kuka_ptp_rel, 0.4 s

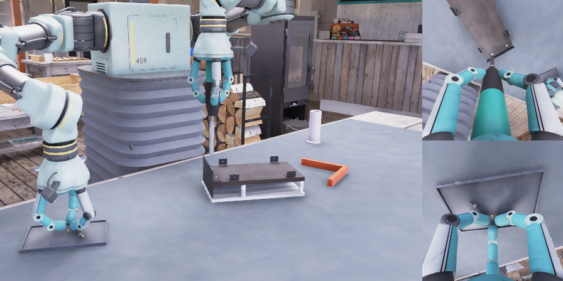R joints 85 56 -106 81 -111 86 -29, 506 -413 9, -7 4 -100, -88 -47 4, 11, tips 0 -14 133, 11 7 132, -11 6 132. L joints 102 5 -90 85 -115 111 18, 482 -53 227, 1 0 -100, 90 -43 1, 27, tips 0 21 146, 19 -12 146, -19 -11 146. Torso joints 309. Base. Camera 1268 -629 389, -78 57 -26, 59 81 1

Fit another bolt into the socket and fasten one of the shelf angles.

R: PTP_REL {A1 -0.79, A2 -0.28, A3 0.16, A4 -0.43, A5 -0.16, A6 -0.86, A7 0.97}
R: GRIP(10.6)
L: PTP_REL {A1 -0.02, A2 -0.07, A3 -0.04, A4 -0.18, A5 0.01, A6 0.00, A7 -0.11}
L: GRIP(12.8)
